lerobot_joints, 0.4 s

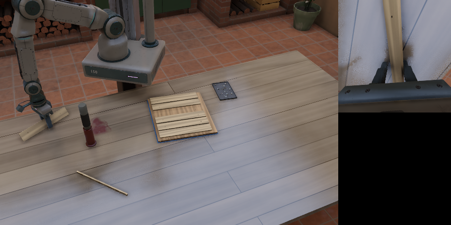R joints 39 55 2 116 14 9 -23, 401 -240 15, 3 7 -100, -47 -88 -7, 36. Torso joints 604. Base. Camera 1377 596 1097, -73 -17 -66, -23 97 0
{"j1.pos": 39.2, "j2.pos": 55.5, "j3.pos": 2.2, "j4.pos": 116.5, "j5.pos": 13.6, "j6.pos": 9.3, "j7.pos": -23.4, "grip.pos": 32, "t1.pos": 603.9, "forward.pos": 0.0, "left.pos": 0.0, "turn_left.pos": 0.0}

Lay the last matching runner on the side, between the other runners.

{"j1.pos": 33.5, "j2.pos": 55.3, "j3.pos": -2.5, "j4.pos": 117.0, "j5.pos": 14.0, "j6.pos": 8.0, "j7.pos": -20.8, "grip.pos": 39, "t1.pos": 603.9, "forward.pos": 0.0, "left.pos": 0.0, "turn_left.pos": 0.0}
